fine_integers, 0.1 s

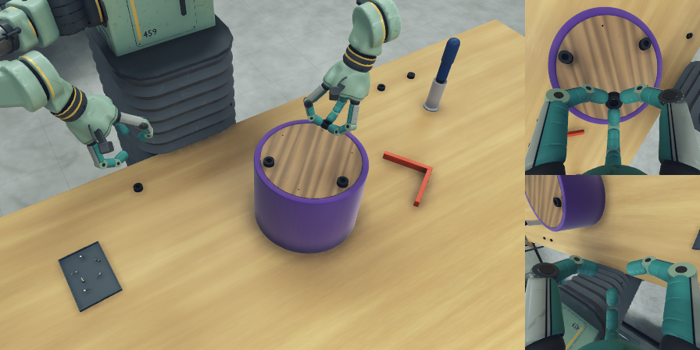R 427 -214 291, 0 52 -85, -51 -73 -45, 44, tips 0 -30 132, 26 15 132, -26 15 132. L 562 162 263, 0 -36 -93, -50 -81 31, 19, tips 0 20 132, 15 -7 132, -16 -7 131. Base. Camera 1130 -341 973, -56 34 -76, 51 86 0
42694,-21442,29088,-25128,6848,1934,4380,0,-3000,13227,2595,1474,13232,-2606,1457,13234,56191,16168,26279,26897,-7287,1354,1938,0,1973,13210,1504,-670,13200,-1552,-661,13148,0,0,0

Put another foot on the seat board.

42862,-24849,28824,-27573,7391,1169,4376,0,-3069,13248,2643,1405,13220,-2671,1431,13230,58640,19447,25281,29111,-7883,480,451,0,1683,13042,1004,-370,12900,-1137,-399,12868,1,-3,1
